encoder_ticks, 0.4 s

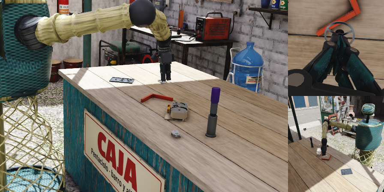R joints 115 49 55 106 -85 -69 66, 760 -279 121, 12 -4 -99, 24 97 -1, 1. Torso joints 581. Base. Camera -352 -1967 643, 48 82 -30, 87 -49 6
3352,2604,2673,3250,1075,1268,2803,1,581,0,0,2048

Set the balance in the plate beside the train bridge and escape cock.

3377,2651,2644,3259,1047,1250,2966,0,581,0,0,2048
